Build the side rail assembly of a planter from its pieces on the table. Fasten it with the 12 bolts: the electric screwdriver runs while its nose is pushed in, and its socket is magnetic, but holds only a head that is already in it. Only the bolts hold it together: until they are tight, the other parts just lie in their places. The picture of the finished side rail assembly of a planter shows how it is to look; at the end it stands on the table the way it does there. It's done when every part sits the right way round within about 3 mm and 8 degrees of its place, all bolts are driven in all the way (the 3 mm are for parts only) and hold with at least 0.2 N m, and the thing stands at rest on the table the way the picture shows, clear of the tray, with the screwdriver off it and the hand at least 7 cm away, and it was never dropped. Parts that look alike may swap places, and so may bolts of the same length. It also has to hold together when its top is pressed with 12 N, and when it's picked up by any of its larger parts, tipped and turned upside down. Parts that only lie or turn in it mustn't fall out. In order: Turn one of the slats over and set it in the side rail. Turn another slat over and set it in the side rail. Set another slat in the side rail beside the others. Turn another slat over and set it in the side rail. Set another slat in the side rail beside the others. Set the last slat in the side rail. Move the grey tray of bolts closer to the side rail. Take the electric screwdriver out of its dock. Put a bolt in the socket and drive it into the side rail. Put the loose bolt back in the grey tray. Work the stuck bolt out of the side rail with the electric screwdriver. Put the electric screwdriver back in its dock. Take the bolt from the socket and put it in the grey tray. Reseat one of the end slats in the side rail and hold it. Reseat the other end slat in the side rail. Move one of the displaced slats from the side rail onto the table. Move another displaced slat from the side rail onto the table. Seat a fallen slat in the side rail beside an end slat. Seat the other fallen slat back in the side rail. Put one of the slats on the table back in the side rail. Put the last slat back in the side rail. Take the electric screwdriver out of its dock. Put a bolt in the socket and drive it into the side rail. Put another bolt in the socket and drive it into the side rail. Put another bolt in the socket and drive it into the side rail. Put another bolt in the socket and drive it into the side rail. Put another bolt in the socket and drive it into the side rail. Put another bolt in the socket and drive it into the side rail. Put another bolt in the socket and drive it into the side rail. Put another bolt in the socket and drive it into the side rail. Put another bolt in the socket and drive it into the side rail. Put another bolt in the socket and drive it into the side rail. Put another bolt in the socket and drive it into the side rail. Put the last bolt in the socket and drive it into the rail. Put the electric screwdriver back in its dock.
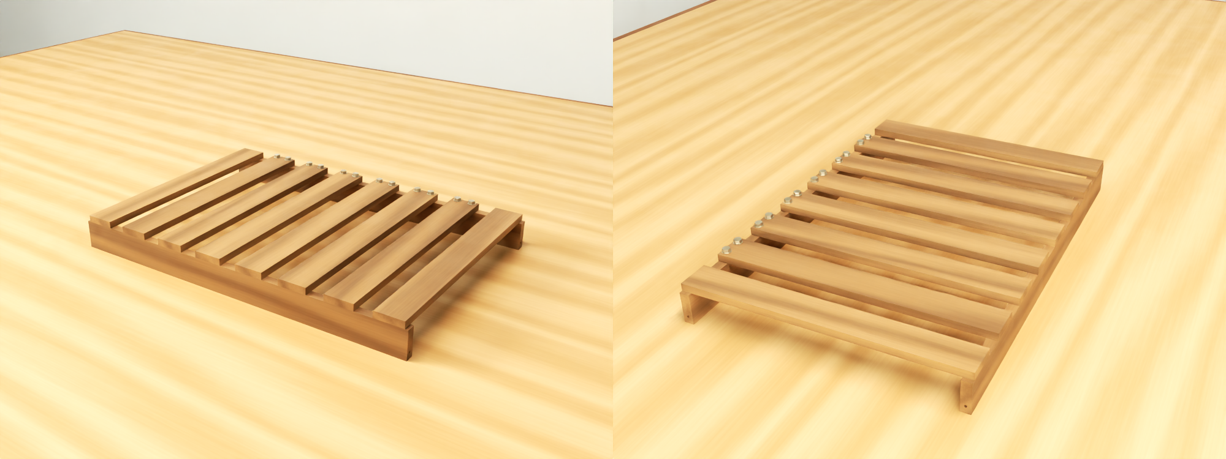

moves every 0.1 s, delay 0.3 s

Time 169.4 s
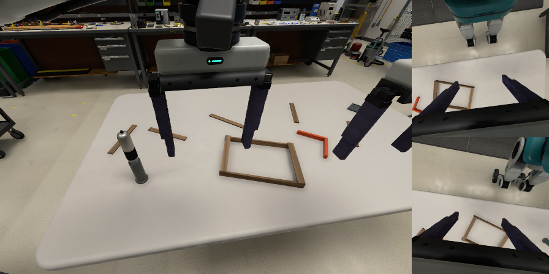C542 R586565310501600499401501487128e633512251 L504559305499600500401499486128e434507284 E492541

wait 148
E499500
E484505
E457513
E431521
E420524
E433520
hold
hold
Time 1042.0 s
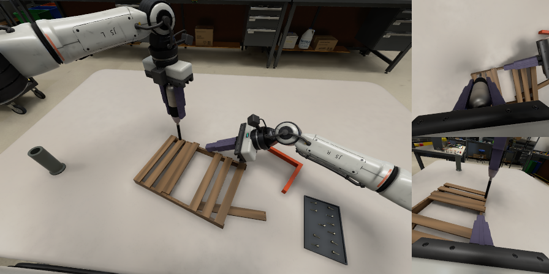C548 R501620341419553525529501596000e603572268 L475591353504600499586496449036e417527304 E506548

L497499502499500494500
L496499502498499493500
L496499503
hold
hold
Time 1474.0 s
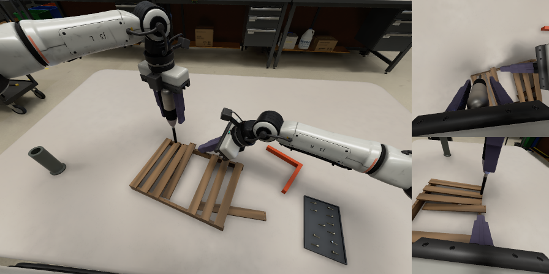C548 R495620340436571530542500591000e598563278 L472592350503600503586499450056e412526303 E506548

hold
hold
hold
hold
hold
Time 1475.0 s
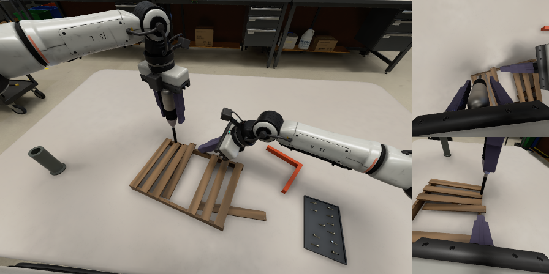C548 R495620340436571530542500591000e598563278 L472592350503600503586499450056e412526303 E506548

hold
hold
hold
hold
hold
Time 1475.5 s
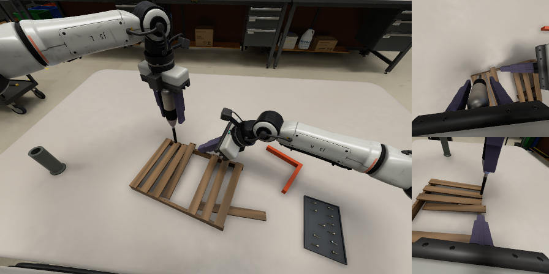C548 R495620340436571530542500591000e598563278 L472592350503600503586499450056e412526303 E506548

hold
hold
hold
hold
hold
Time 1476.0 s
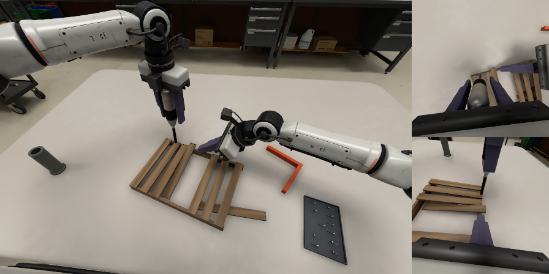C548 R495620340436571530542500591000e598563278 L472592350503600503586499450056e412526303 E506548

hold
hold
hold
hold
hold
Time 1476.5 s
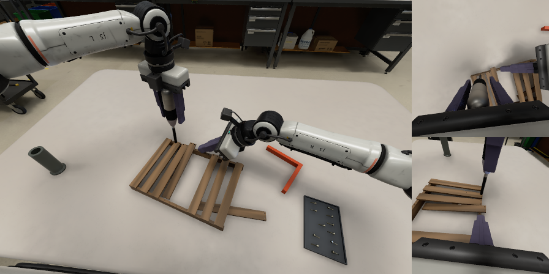C548 R495620340436571530542500591000e598563278 L472592350503600503586499450056e412526303 E506548

hold
hold
hold
hold
hold
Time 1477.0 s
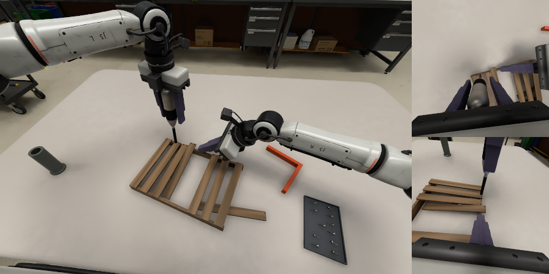C548 R495620340436571530542500591000e598563278 L472592350503600503586499450056e412526303 E506548

hold
hold
hold
hold
hold
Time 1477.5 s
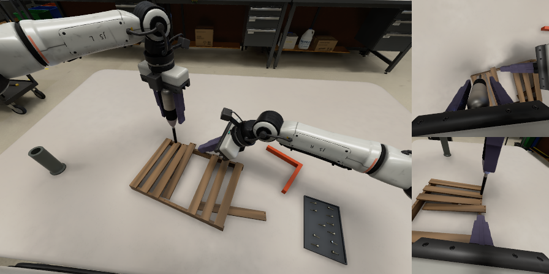C548 R495620340436571530542500591000e598563278 L472592350503600503586499450056e412526303 E506548

hold
hold
hold
hold
hold
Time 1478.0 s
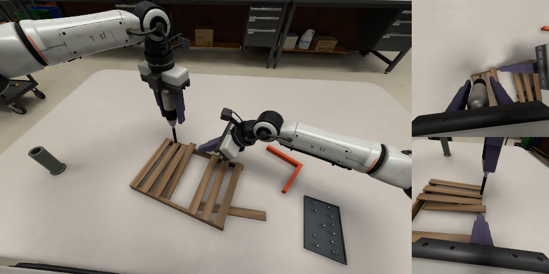C548 R495620340436571530542500591000e598563278 L472592350503600503586499450056e412526303 E506548

hold
hold
hold
hold
hold
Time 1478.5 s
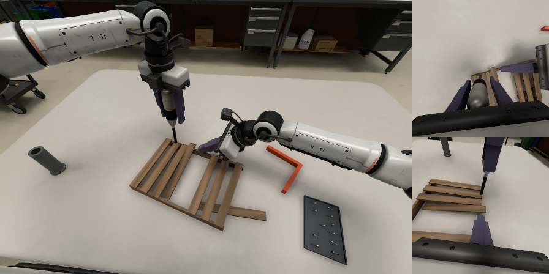C548 R495620340436571530542500591000e598563278 L472592350503600503586499450056e412526303 E506548

hold
hold
hold
hold
hold
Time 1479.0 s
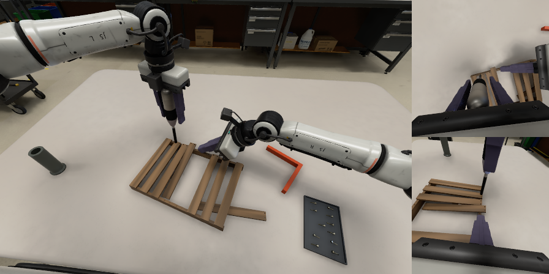C548 R495620340436571530542500591000e598563278 L472592350503600503586499450056e412526303 E506548

hold
hold
hold
hold
hold
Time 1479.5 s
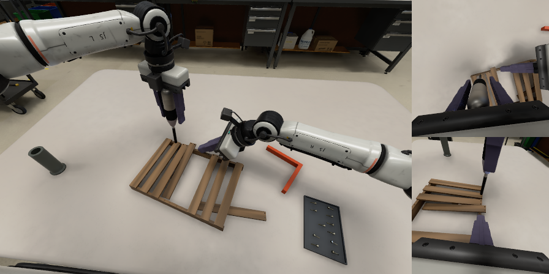C548 R495620340436571530542500591000e598563278 L472592350503600503586499450056e412526303 E506548

hold
hold
hold
hold
hold
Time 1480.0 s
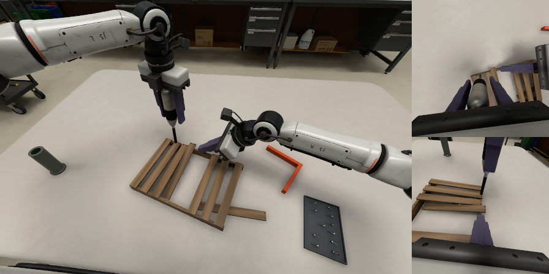C548 R495620340436571530542500591000e598563278 L472592350503600503586499450056e412526303 E506548

hold
hold
hold
hold
hold
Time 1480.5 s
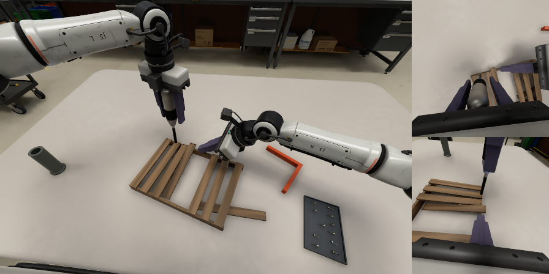C548 R495620340436571530542500591000e598563278 L472592350503600503586499450056e412526303 E506548

hold
hold
hold
hold
hold
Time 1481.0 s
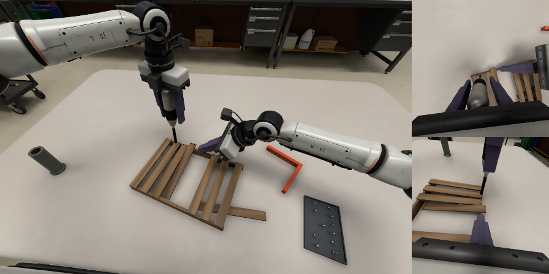C548 R495620340436571530542500591000e598563278 L472592350503600503586499450056e412526303 E506548

hold
hold
hold
hold
hold
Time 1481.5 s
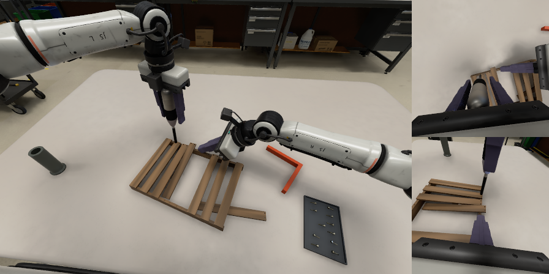C548 R495620340436571530542500591000e598563278 L472592350503600503586499450056e412526303 E506548

hold
hold
hold
hold
hold
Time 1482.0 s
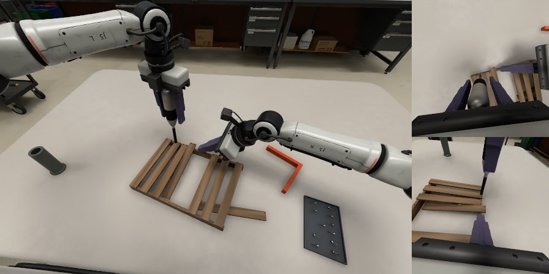C548 R495620340436571530542500591000e598563278 L472592350503600503586499450056e412526303 E506548

hold
hold
hold
hold
hold
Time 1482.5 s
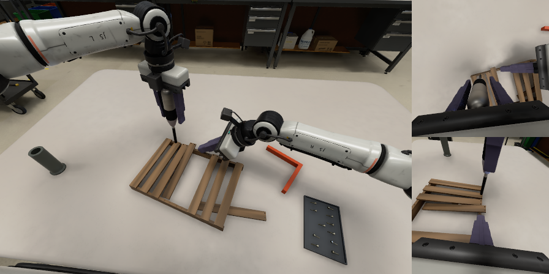C548 R495620340436571530542500591000e598563278 L472592350503600503586499450056e412526303 E506548

hold
hold
hold
hold
hold
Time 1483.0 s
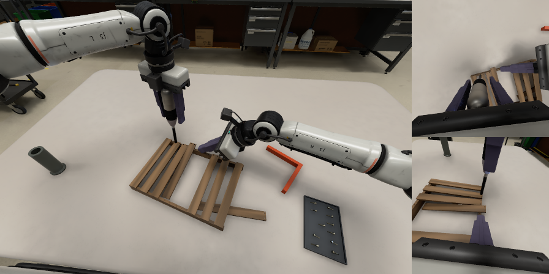C548 R495620340436571530542500591000e598563278 L472592350503600503586499450056e412526303 E506548

hold
hold
hold
hold
hold
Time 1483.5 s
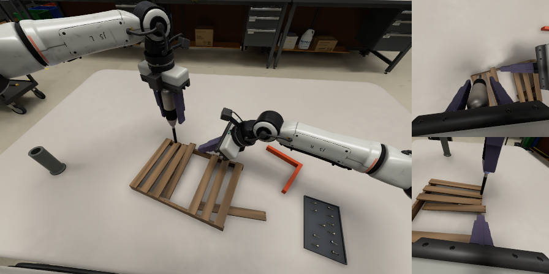C548 R495620340436571530542500591000e598563278 L472592350503600503586499450056e412526303 E506548

hold
hold
hold
hold
hold
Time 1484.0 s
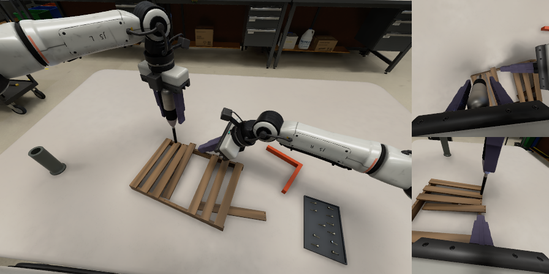C548 R495620340436571530542500591000e598563278 L472592350503600503586499450056e412526303 E506548

hold
hold
L500501501500500500494
L499501501499498500500
L498500501498496501500
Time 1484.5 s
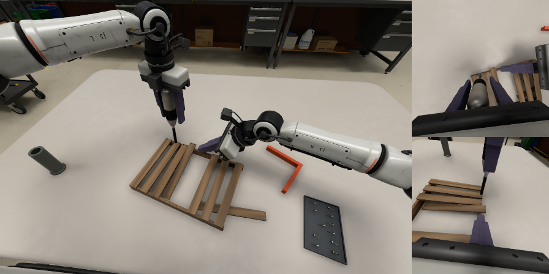C548 R495620340436571530542500591000e598563278 L472592350503600503586499450056e412526303 E506548

L498500500497495501504
L498499499497494502500
L498499499497494502500
L498500500497495501500
hold
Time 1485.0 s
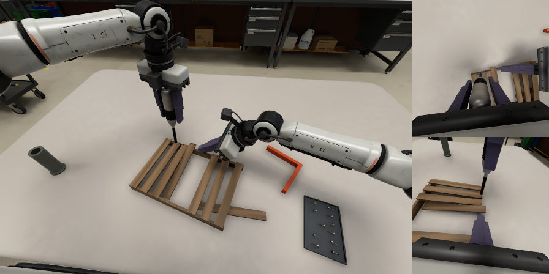C548 R495620340436571530542500591000e598563278 L471591350501600500589499455050e413526303 E506548

hold
hold
hold
hold
hold
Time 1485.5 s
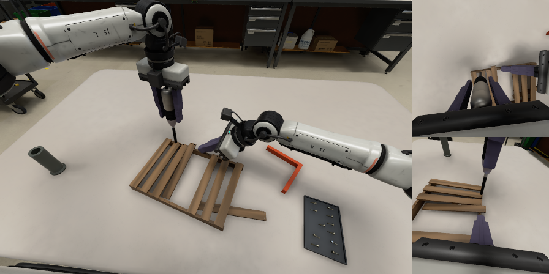C548 R495620340436571530542500591000e598563278 L471591349500600497592499460050e415526303 E506548

hold
hold
hold
hold
hold
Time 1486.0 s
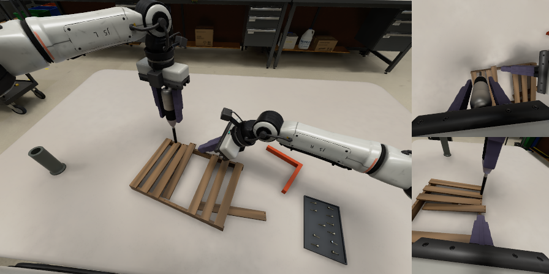C548 R495620340436571530542500591000e598563278 L471591349500600497592499460050e414526303 E506548

hold
hold
hold
hold
hold
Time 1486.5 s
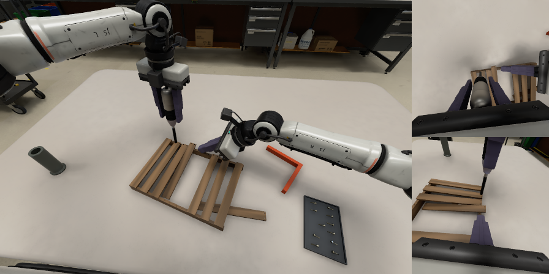C548 R495620340436571530542500591000e598563278 L471591349500600497592499460050e414526303 E506548

hold
hold
hold
hold
hold
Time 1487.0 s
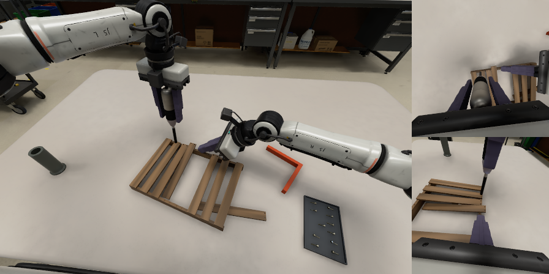C548 R495620340436571530542500591000e598563278 L471591349500600497592499460050e414526303 E506548

hold
hold
hold
hold
hold
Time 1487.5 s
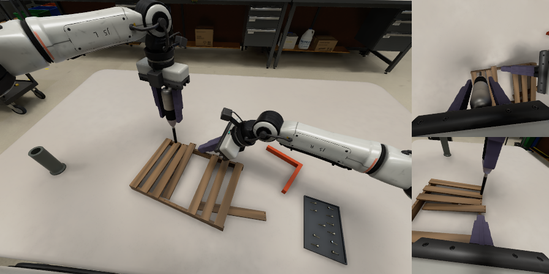C548 R495620340436571530542500591000e598563278 L471591349500600497592499460050e414526303 E506548

hold
hold
hold
hold
hold
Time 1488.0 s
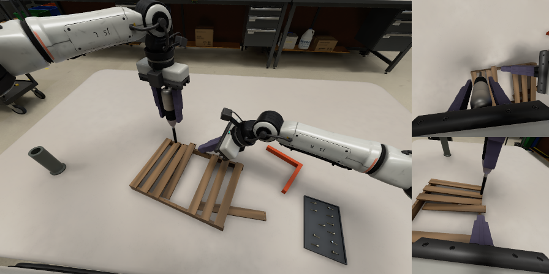C548 R495620340436571530542500591000e598563278 L471591349500600497592499460050e414526303 E506548

hold
hold
hold
hold
hold
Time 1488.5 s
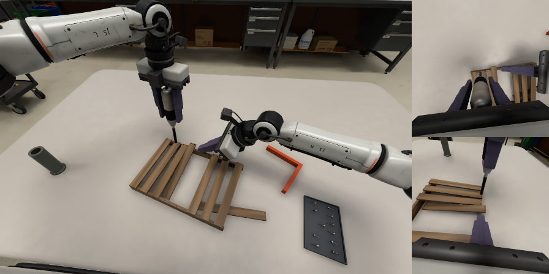C548 R495620340436571530542500591000e598563278 L471591349500600497592499460050e414526303 E506548

hold
hold
hold
hold
hold
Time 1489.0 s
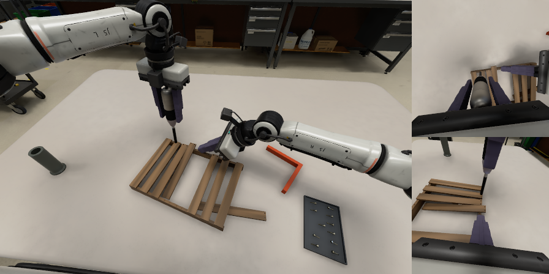C548 R495620340436571530542500591000e598563278 L471591349500600497592499460050e414526303 E506548

hold
hold
L500501501500499500460
L500501501499499500460
L500501501499500500460
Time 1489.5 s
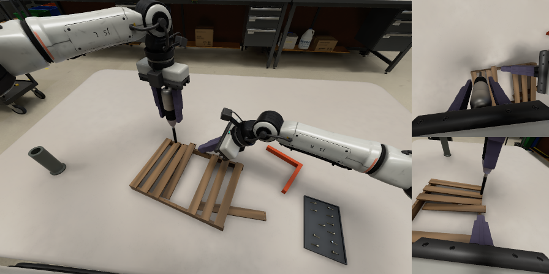C548 R495620340436571530542500591000e598563278 L471591349500600497592499460050e414526303 E506548

hold
hold
hold
hold
L500501501500500500461
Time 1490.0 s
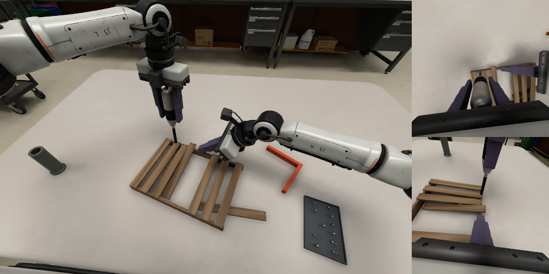C548 R495620340436571530542500591000e598563278 L471591349500600496592498461050e415526303 E506548

hold
hold
hold
hold
hold
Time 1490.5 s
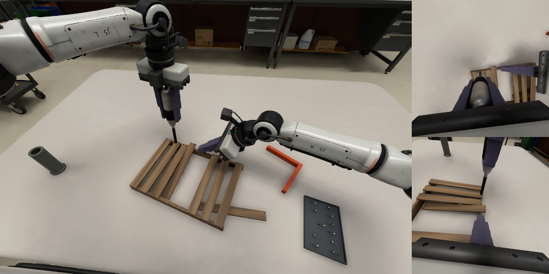C548 R495620340436571530542500591000e598563278 L471591349500600496592499461036e415526303 E506548

hold
hold
hold
hold
hold
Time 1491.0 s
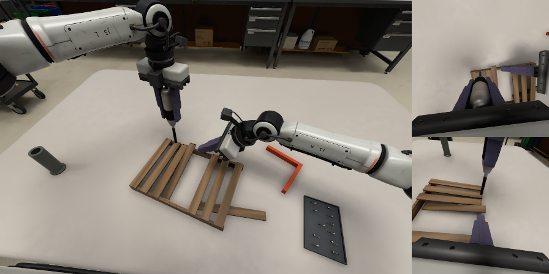C548 R495620340436571530542500591000e598563278 L471591349500600496592498461036e415526303 E506548

hold
hold
hold
hold
hold
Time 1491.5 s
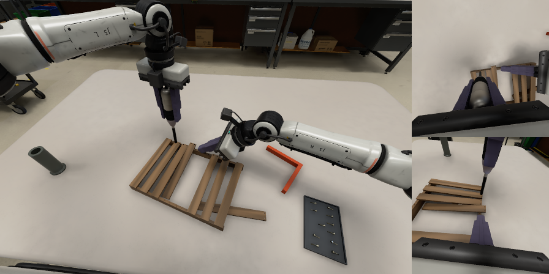C548 R495620340436571530542500591000e598563278 L471591349500600496592498461036e415526303 E506548

hold
hold
hold
hold
hold
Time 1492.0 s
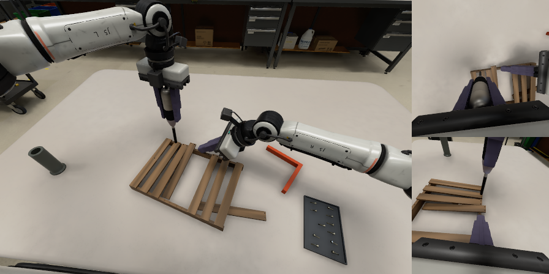C548 R495620340436571530542500591000e598563278 L471591349500600496592498461036e415526303 E506548

hold
hold
hold
hold
hold
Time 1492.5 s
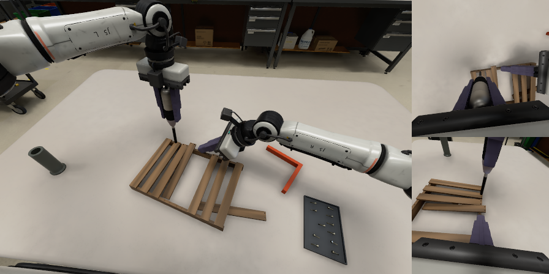C548 R495620340436571530542500591000e598563278 L471591349500600496592498461036e415526303 E506548

hold
hold
hold
hold
hold
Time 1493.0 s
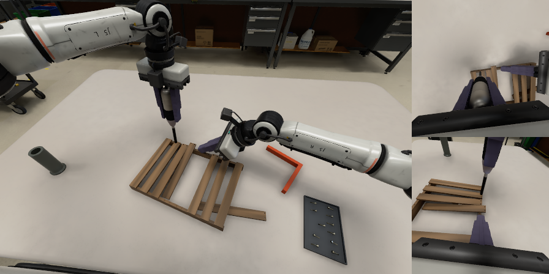C548 R495620340436571530542500591000e598563278 L471591349500600496592499461036e415526303 E506548

hold
hold
hold
hold
hold
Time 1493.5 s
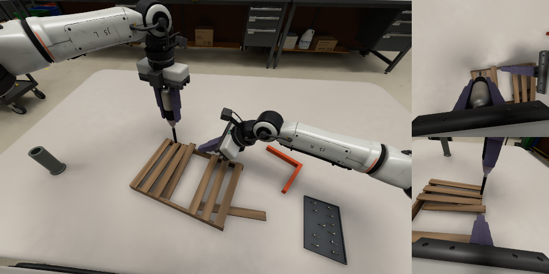C548 R495620340436571530542500591000e598563278 L471591349500600496592499461036e415526303 E506548

hold
hold
hold
hold
hold
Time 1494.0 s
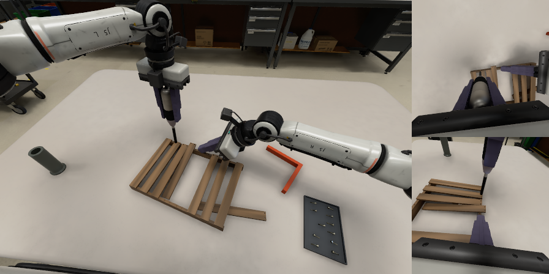C548 R495620340436571530542500591000e598563278 L471591349500600496592498461036e415526303 E506548

hold
hold
hold
hold
hold
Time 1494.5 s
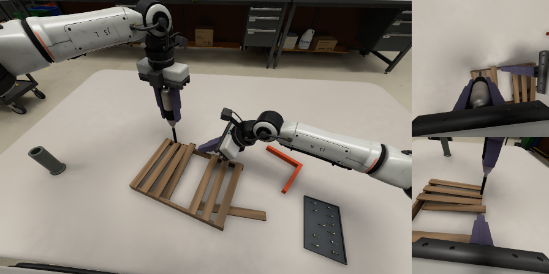C548 R495620340436571530542500591000e598563278 L471591349500600496592499461036e415526303 E506548

hold
hold
hold
hold
hold
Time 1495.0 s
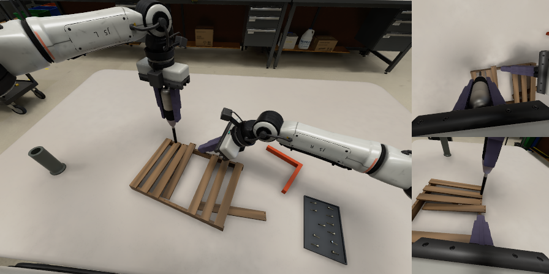C548 R495620340436571530542500591000e598563278 L471591349500600496592498461036e415526303 E506548

hold
hold
hold
L499502501500499500500
L500501501500496500500
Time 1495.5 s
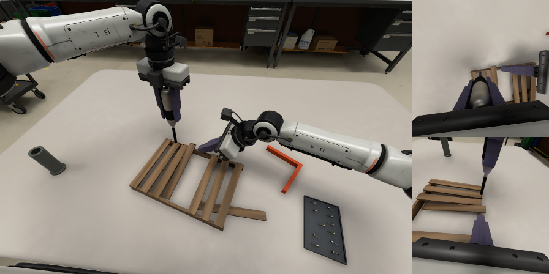C548 R495620340436571530542500591000e598563278 L471591349500600496592499461036e415526303 E506548

L500501501500493500500
L500501501500491501500
L500501501500491501500
L500502501500491500500
L500502501500491500500
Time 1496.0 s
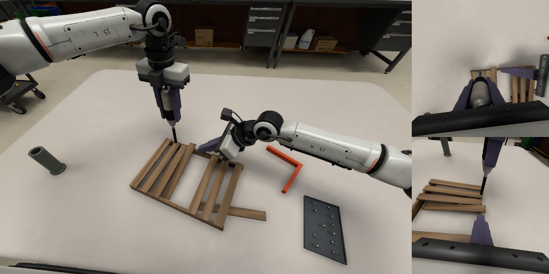C548 R495620340436571530542500591000e598563278 L471591349500600497595499468036e414526303 E506548

hold
hold
hold
hold
hold
